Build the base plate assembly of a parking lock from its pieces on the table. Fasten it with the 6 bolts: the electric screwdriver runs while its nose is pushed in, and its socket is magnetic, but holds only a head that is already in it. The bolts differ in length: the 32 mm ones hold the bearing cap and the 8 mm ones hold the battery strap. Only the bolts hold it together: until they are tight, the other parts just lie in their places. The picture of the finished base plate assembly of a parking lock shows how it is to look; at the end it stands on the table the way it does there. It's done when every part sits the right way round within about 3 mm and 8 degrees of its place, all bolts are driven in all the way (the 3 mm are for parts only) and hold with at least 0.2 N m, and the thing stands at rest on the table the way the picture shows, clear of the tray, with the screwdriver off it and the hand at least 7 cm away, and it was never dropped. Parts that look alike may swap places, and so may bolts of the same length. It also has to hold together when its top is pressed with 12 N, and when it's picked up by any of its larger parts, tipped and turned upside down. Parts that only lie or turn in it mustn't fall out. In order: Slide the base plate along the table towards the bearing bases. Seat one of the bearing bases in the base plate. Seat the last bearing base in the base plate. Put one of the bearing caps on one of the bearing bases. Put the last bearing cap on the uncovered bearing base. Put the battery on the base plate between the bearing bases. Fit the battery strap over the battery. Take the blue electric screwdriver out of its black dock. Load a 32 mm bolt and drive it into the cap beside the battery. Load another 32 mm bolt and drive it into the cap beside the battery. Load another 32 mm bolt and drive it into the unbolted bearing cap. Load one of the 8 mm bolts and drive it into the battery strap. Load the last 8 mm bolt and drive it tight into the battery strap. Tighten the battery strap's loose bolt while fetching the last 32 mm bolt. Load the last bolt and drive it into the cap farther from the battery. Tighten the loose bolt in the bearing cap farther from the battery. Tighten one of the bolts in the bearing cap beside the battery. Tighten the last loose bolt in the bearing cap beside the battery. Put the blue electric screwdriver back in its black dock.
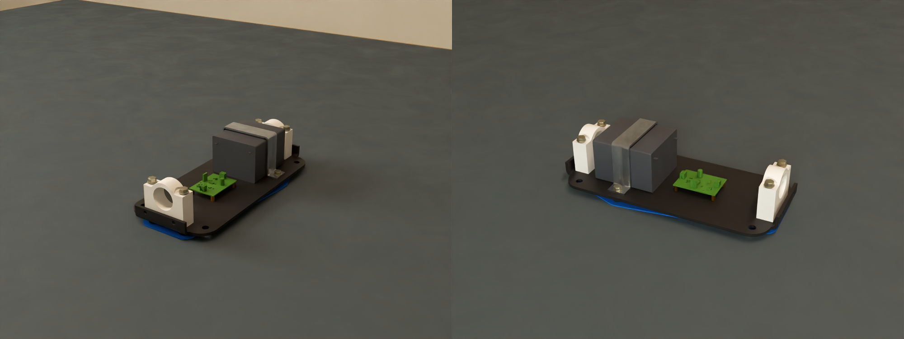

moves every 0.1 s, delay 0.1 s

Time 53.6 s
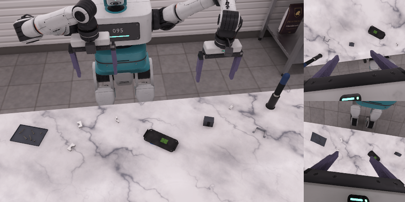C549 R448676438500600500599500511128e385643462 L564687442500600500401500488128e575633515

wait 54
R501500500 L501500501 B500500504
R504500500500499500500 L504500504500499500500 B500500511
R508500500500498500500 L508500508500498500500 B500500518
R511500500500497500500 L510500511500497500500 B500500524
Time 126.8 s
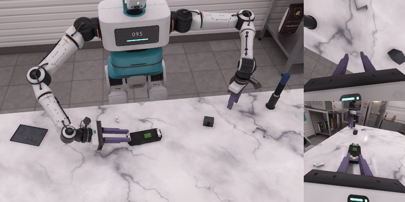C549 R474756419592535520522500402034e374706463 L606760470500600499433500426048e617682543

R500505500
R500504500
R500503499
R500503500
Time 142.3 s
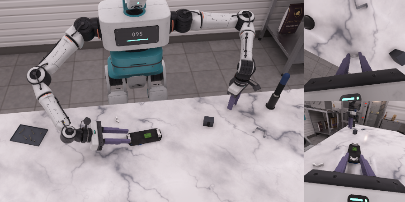C549 R474754418591535520521501402044e373704464 L605760469500600499433500426035e617682543

R495485507519508511500 L475482489501493500500
R493492511527513516500 L466488485501490500500
R491499514532518520500e488471503 L459493483500487500500e499501470
R490502515534521521500 L454496480500486500500
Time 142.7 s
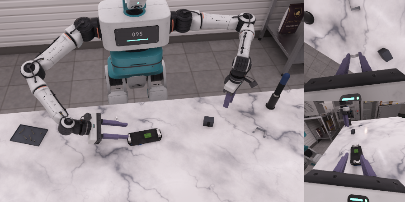C549 R472749422587545519506529405048e369697465 L595753465501600500441500420035e617683536

R490503515535523521500 L453497478500486501500
R490503515534526522500 L453497478500487501500
R490502515532527522500 L453496479499487500500
R490502515531529521500e500471500 L452496479499486500500e485500457
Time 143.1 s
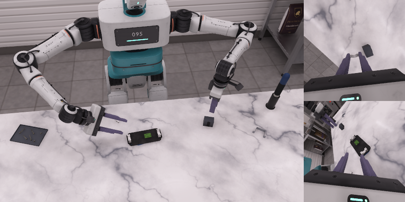C549 R468750428577562518461567437048e365685466 L575752456501600500459501409035e614684518

R490503515530531521500 L451496478500486501500
R491502515528533521500 L452496478500486501500
R491502515526534521500 L454497478499486500500
R491502515524535521500 L454498478499486500500
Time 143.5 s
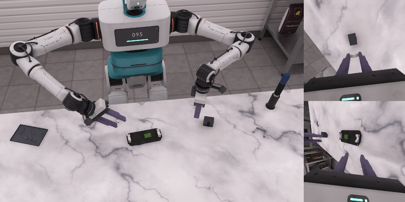C549 R463751436560578516421561504048e366669466 L551750445501600500481501402035e603685494

R491503515522537521500e514465496 L454498479499487501500e470499464
R491503515520538520500 L454498481499487501500
R490503515518537519500e514475497 L455497482499487500500
R491505514515535518500e508492496 L456497481499487500500
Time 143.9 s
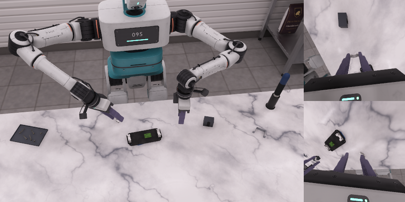C549 R460752441545588514424530557048e371658465 L533749437501600500500500400035e592685482

R493509512511532516500e505504494 L457498480499487500500
R495512508507524511500e503509494 L463502483499489501500
R497512505505515506500e502511494 L471508487500492501500
R499510502503507503500e500510496 L483514493500496501500
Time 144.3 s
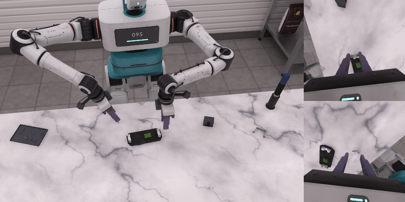C549 R456756447530595512457502590048e373659462 L513749428501600500520500402035e573685469

R500507500 L493517497499498500500
L499514500
Re498503500 L500508500
L501504500
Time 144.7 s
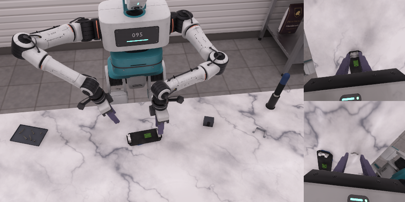C549 R456758447529595512461500592048e374661461 L510755427501600500523500403035e572688468

hold
hold
hold
hold
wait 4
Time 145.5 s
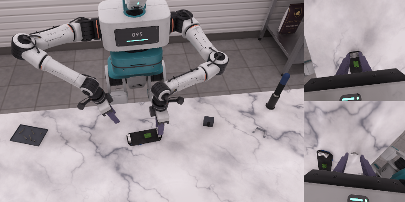C549 R456758447529595512460500592048e373661461 L510756427501600500523499403035e572688469

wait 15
L499500500
L499501500
L499503499
L498505499
L498506500
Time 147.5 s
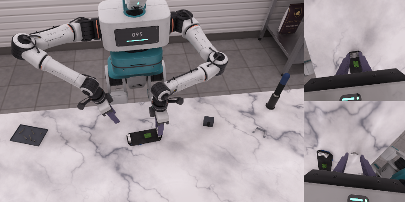C549 R456758447529595512460500592048e373661461 L509757427501600500523500403035e572689469

L499505500
L500504500
L500503500
hold
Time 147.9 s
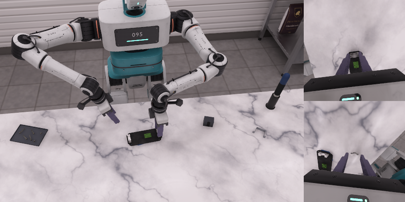C549 R456758447529595512460500592048e373661461 L509759427501600500523499403035e571690468

L499501500
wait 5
L500502500
hold
hold
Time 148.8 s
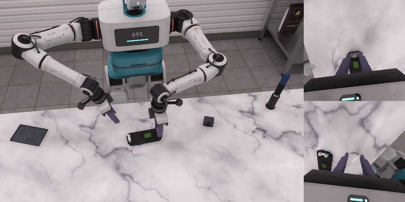C549 R456758447529595512460500592048e373661461 L509759427501600499523499403035e571690468

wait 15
L500501501
hold
hold
hold
hold
hold
hold
L501501500
hold
hold
hold
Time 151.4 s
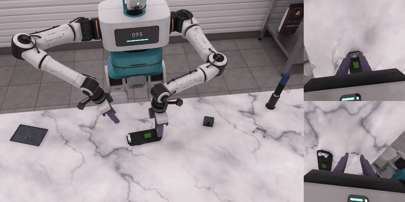C549 R456758447529595512460500592048e373661461 L509759427501600499523499403035e571690469

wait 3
L501501501
hold
L501501500
hold
L501501500
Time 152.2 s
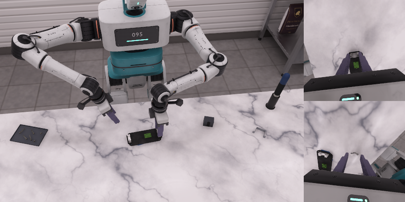C549 R456758447529595512460500592048e373661461 L509759427501600500523499403035e571690469

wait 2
L501501500500500499514
L501501500500500499509
L500501500
hold
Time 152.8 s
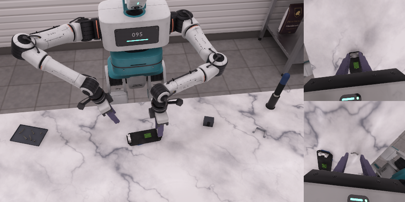C549 R456758447529595512460500592048e373661461 L509759427501600499523499403035e571690469

hold
hold
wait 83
R500501500
R500503500e498506500
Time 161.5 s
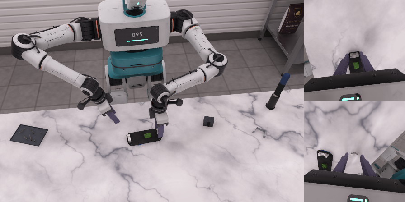C549 R456758447529595512460500592048e373661461 L509759427502600499523499403044e571690469

R499506500
R498509500e497510499
R499509500e497511498
R499509500500501500500
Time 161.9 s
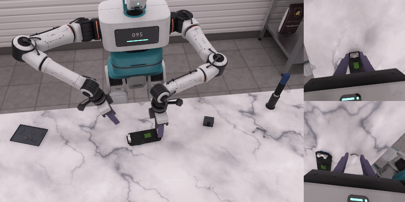C549 R456761447529595512460500592048e372666461 L509759427502600499523499403044e571690469

R499507500e499509499
R500505500
Re499506501
hold
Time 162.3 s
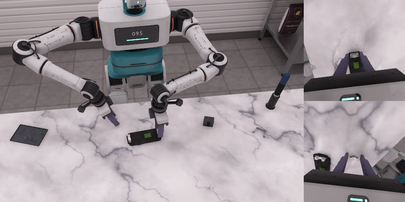C549 R455764447529595512461500592048e372669461 L509759427502600499523499403044e571690469

hold
hold
hold
R500501500500500500460
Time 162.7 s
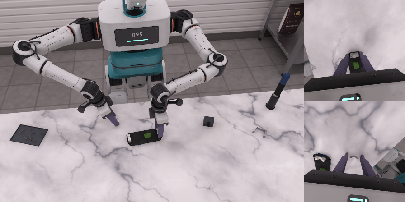C549 R456764447529595512461500592048e371669461 L509759427502600499523499403044e571690469

R500500500500500500460
R500500500500500501460
hold
R500500500500500500500
R499500500500500500466
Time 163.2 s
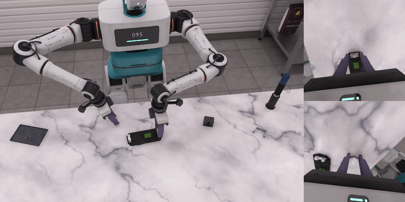C549 R456764447528595512461500592034e372669461 L509759427502600499523499403044e571690469

hold
R500500500
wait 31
R500499500 L500499500
R500496500 L500495500
R500490500500499499500 L501490500500501500500
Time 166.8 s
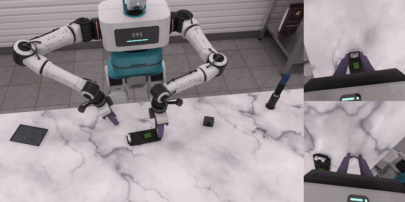C549 R455764447528595512461500592034e372669461 L509759427502600499523499403044e571690469

R500482499499498499500 L502483500501503501500
R501477498498494497500 L505478501501508502503e507487502
R503478495496485493500 L513479503500519503500
R506483491493476488500 L519484505500531504500
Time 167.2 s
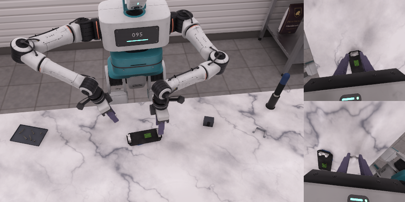C549 R456757447530595512457502590034e369667463 L510752427500600500517500401044e573687469

R509489488489467484500 L524491506500541506500
R510493486485462480500 L528496507498548508500
R510495485481461478500 L530499508497551509500e533503524
R510495485478461478500e493518506 L531500509495552508500
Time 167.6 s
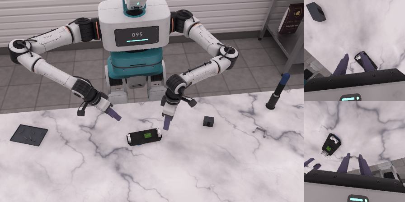C549 R459751442545588515425528559034e365672466 L521747430491600501459497409047e585686476

R510496485476462478500 L530499508494552508500
R511496484474464477500 L530498508493551509500
R511496484472466477500 L530499508491551509500e522503526
R511495484470468477500 L530501508489551509500
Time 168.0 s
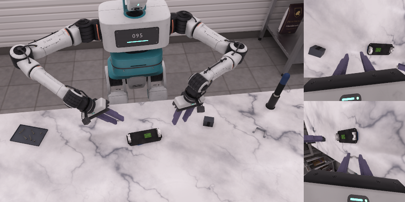C549 R464749434566573517428568488034e363683468 L536746434478597503406479474047e600689490

R511495484468469477500 L530501508487550510500
R511496484466471476500 L530501508486550510500
R511495485464474476500 L530499507485549510500
R510496485463476476500 L530499508483549510500e511501520
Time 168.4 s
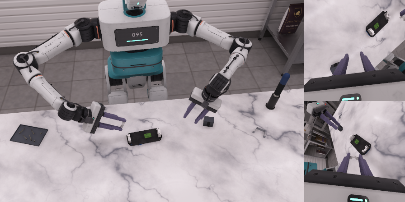C549 R468747428579558519466568435034e364691467 L548747437467594505415468542047e606691499

R510497485463479477500 L530500509481548510500
R510498486464482478500 L530501509481547510500
R508503488469486481500 L528502509481544510500
R506509491477491486500 L525504508482538509500
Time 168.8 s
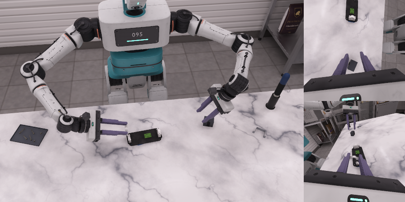C549 R472745421590539520510525404034e369702466 L561747440457590507471479593047e610692508

R504514495486495492500 L518509505486527507500
R501516498494498496500 L510512502491517504500
R500513499498500499500 L504511501496508501500
R500507499 L501507500499502500500
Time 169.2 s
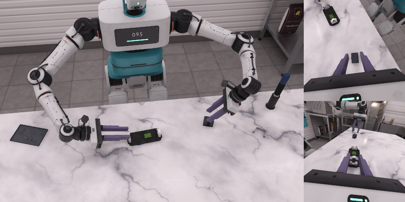C549 R474752419593530520521500402034e373711466 L570751443451587509516499599047e611694512

hold
R500501500
hold
hold
hold
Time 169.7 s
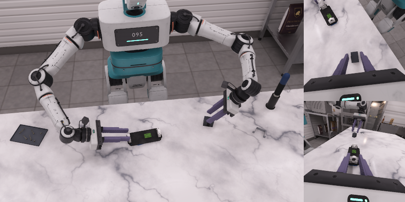C549 R474753419593530520521500402034e374711466 L570752443451587509517499599047e611695512

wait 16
R501501500
R501501501500499500500
R500503501
R499504500
R500505499
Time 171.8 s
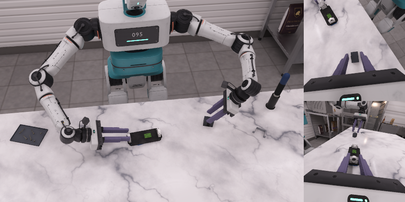C549 R474754419593530521522500402034e374712466 L570752443451587509517499599047e611695512

R500504499
R500504500
hold
R500501500
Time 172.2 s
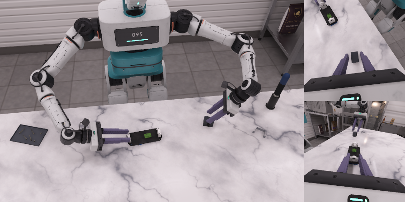C549 R474755419593530521522500402034e375712466 L570752443451587509517499599047e611695512

hold
hold
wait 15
R501501500
hold
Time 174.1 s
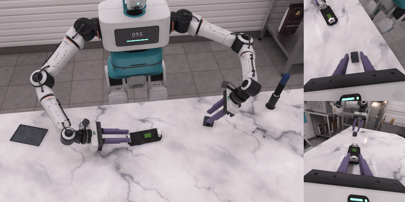C549 R474756419593530521522500402034e375712466 L570752443451587509517499599047e611695512

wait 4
R500501500500500500514
R500501500500500500510
hold
hold
hold
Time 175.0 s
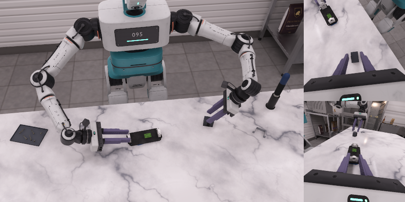C549 R474756419593530521522500402047e375713466 L570752443451587509517499599047e611695512

R501499500
hold
hold
hold
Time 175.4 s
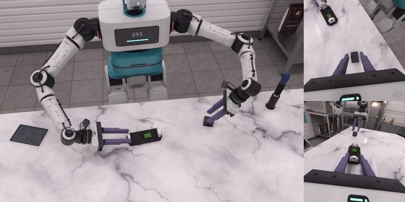C549 R475756419593530521522500402044e375713465 L570752443451587509517499599047e611695512

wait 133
L500502500
L500505500
L500510500500501500500
L500515499500502500500
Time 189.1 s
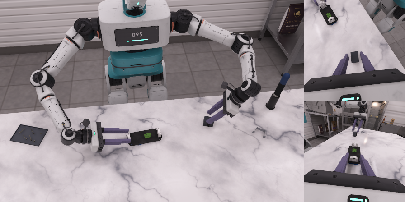C549 R475756419593530521522500402044e375713465 L570753443451587509517499599047e611695512

L500517499e498502497
L500516499
L500512499
L501508500
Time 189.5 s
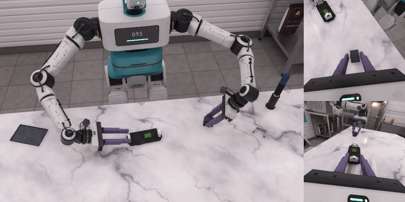C549 R475756419593530521522500402044e375712465 L570761442451587510519499598047e610697510

hold
L500500500
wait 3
L500500500500500500460
L500500500500500500460
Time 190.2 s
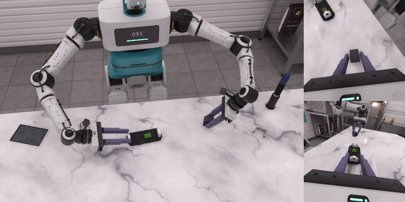C549 R475756419593530521522500402044e375712465 L570762442451587510519499598047e610697510

L500500500500500500460
L500500500500500500462
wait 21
R500498500 L500498500
R499495500 L500494500
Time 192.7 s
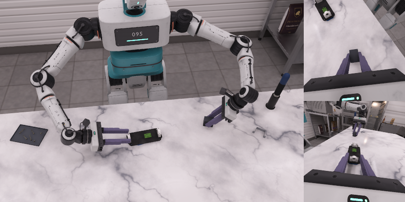C549 R475756419593530521522500402044e375712465 L570762442451587510519499598032e610697510

R498487500 L500490499502494500500
R497480500500500501500 L501487498504486500500
R490477498500501505500 L501489496508475500500
R481477496499502510500 L500494494512465500500
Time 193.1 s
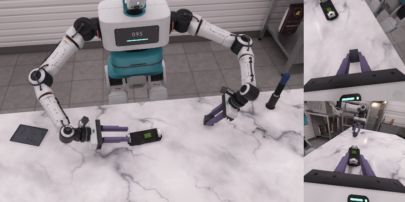C549 R473749418593532520522500402044e372707466 L570757442450586506503495600032e611695513

R470482493499503516500 L500498494514458501500
R460488490499504520500 L501499493515456503500
R453492488499504523500e485466505 L501499493516455506500e506493516
R451495488498505524500 L501500493516455508500
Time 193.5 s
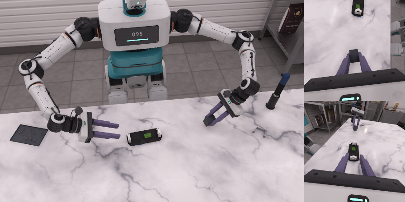C549 R459742415582555515515503401044e364694468 L570756439448585492445473579032e614693520

R452494489497506524500 L501500493516456509500
R452494490497507524500 L501499493517456511500
R455494490497507522500 L501499493517457514500
R461494491497506519500 L501500494517457516500
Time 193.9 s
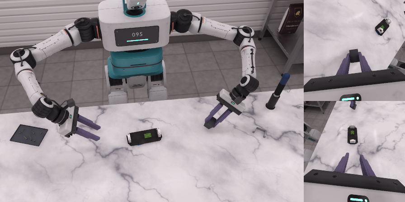C549 R437739410559581504504503400044e360684472 L571756436446581476416449519032e615692526

R472496494498504514500 L501500494518458517500
R484498497499502509500 L501499494518459519500
R492500499499501505500 L502500494518460520500
L501500494518461522500
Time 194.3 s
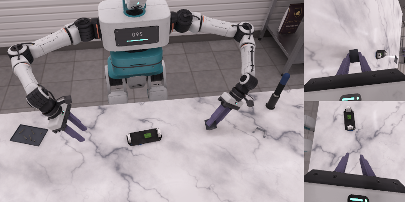C549 R427738408544590499498500400044e359682472 L571756434445575464436434461032e616691531

R500499500500500500500 L500499494518463524500
L500499494518464526500
L500500494518464527500
L500501494518465528500
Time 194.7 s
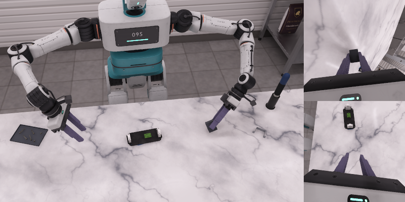C549 R426737408542591499498500400044e359681472 L571756430444565449504441419032e617690536

L500500495517467530500
L500500495517470531500
L500503495515475528500
L500507496512480523500
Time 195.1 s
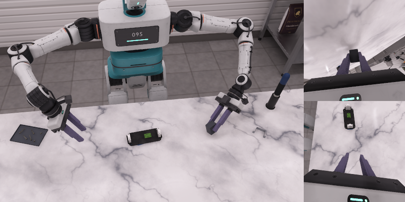C549 R426737408542591499498500400044e359681472 L571756428444556439558474423032e617690538

L500510498508487515500e500501498
L500510499504494507500
L500507499501498502500
hold
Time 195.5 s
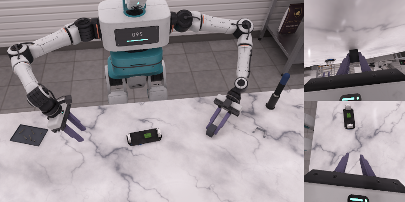C549 R426737408542591499498500400044e359681472 L571760427444550434577500436032e617691537

L500501501500500500500
hold
hold
L500501500
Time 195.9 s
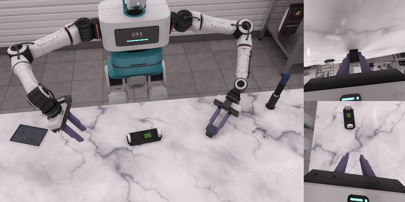C549 R426737408542591499498500400044e359681472 L571761427444550434577500436032e617691537

hold
L500501500500500500514
hold
hold
hold
